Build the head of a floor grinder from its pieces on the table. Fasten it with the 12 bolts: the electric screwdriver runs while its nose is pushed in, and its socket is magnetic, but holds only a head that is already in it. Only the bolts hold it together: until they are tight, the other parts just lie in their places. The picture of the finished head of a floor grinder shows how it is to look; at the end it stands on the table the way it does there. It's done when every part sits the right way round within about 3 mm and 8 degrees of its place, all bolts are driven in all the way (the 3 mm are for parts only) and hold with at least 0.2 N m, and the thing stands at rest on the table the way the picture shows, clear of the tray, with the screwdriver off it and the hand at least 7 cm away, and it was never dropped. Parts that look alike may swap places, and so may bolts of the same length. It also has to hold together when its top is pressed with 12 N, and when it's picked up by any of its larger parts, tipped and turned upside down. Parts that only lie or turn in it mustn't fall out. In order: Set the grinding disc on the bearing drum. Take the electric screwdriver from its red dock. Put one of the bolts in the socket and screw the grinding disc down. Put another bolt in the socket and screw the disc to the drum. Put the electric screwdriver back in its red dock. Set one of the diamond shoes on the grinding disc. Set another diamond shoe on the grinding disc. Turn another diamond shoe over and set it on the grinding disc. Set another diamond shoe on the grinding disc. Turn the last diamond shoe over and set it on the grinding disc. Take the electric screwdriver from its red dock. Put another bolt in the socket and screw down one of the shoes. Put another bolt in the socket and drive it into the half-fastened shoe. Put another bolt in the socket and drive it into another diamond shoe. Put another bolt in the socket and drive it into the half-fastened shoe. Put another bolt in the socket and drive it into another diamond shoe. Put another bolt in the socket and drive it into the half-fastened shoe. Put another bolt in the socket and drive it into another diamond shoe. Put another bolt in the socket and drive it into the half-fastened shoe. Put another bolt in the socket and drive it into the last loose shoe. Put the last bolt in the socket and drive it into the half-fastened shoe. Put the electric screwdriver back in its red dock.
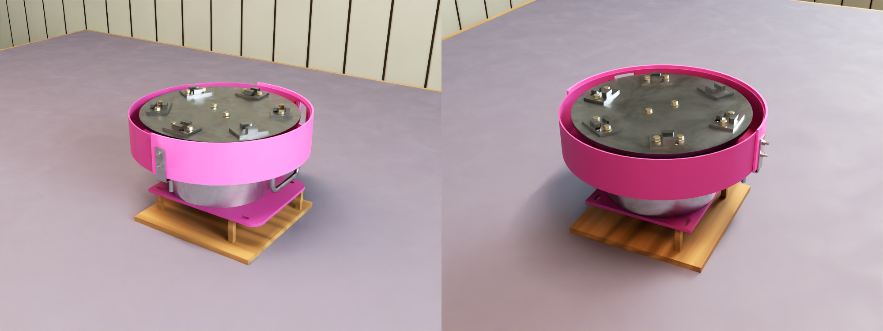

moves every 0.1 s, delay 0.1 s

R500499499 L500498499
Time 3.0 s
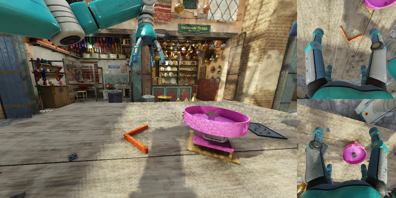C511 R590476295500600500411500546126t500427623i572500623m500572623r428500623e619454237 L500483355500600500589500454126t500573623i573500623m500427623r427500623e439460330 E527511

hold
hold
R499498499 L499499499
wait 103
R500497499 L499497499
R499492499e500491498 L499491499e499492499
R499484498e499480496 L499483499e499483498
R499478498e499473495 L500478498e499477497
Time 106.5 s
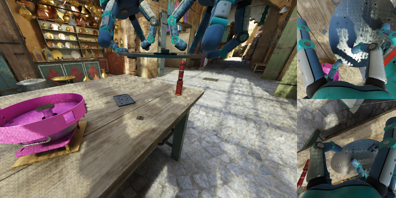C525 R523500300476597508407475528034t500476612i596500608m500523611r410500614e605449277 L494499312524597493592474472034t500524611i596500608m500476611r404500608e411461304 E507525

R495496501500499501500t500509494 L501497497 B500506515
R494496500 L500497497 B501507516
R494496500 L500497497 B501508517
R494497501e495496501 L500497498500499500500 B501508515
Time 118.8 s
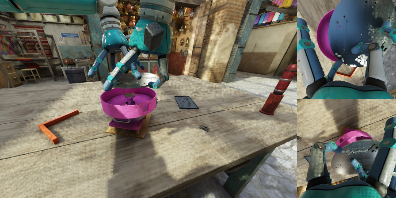C525 R498518313483597518434475571033t500477611i596500608m500523611r410500614e579454287 L479518338518597481565474429033t500524611i596500608m500477611r404500608e411471305 E507525

R482513512501511501500 L498515515500512500500m500512493
R488508509501508501500 L499509508501507500500
R493505506t500507496 L500505502501504500500
R496500504501502500500
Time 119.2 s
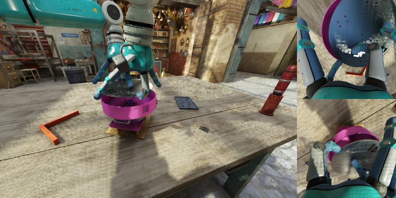C525 R492526317486597521446475580033t500477611i596500608m500523611r410500614e569458289 L477525345514597479554474420033t500524611i596500608m500477611r404500608e417475306 E507525

R498498502t500507496 Lm500511494
Rt500507496
hold
Lm500510494
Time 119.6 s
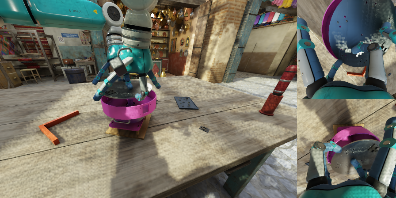C525 R491527318486597521447475581033t500477611i596500608m500523611r410500614e567459289 L477526345514597479553475419033t500524611i596500608m500477611r404500608e418475306 E507525

Rt500507496 Lm500510493
hold
Rt500506496
L502497497
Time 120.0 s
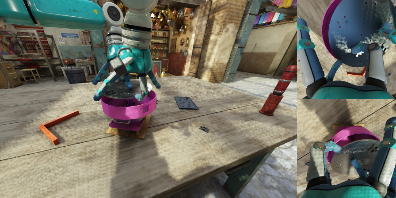C525 R491527318486597521447475581033t500477611i596500608m500523611r410500614e567459289 L477526345514597479553475419034t500524611i596500608m500477611r404500608e418475306 E507525

hold
hold
hold
Lm500510494
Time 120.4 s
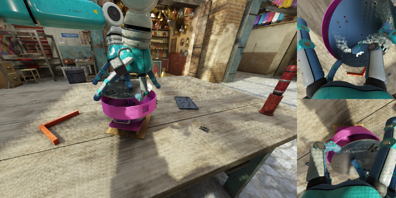C525 R491527318486597521447475581034t500476611i596500608m500523611r410500614e567459289 L477526345514597479553474419034t500524611i596500608m500477611r404500608e418476306 E507525

hold
hold
hold
hold
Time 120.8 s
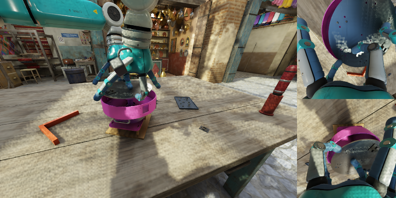C525 R491527318486597521447475581034t500476611i596500608m500523611r410500614e567459289 L477526345514597479553474419034t500524611i596500608m500477611r404500608e418476306 E507525

hold
hold
hold
Lm500509494
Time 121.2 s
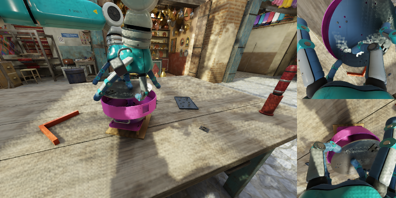C525 R491527318486597521447475581034t500476611i596500608m500523611r410500614e567459289 L477526345514597479553474419034t500524611i596500608m500477611r404500608e418476306 E507525

hold
hold
hold
hold
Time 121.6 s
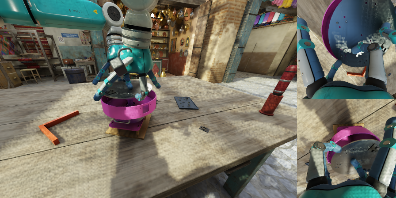C525 R491527318486597521447475581034t500476611i596500608m500523611r410500614e567459289 L477526345514597479553474419034t500524611i596500608m500476611r404500608e418476306 E507525

hold
hold
Rt500506497
hold
Lm500510495
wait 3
R500497501 L501498498
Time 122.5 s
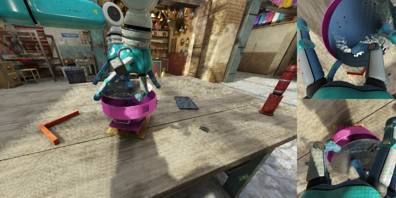C525 R491527318486597521447475581034t500476612i596500608m500523611r410500614e567459289 L477526345514597479553474419034t500524611i596500608m500476611r404500608e418476306 E507525

R500498501 L501500499
R501500501 L501501501
R501502501t500506496 L501501502
R501504502 L502503502500501500500
